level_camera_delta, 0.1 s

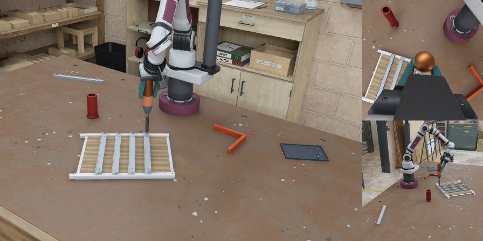R -82 521 1190, -15 87 47, 95 0 31, 37. Camera 690, 3 46 89, 100 -6 0

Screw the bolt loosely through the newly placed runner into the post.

R500500500500500500463
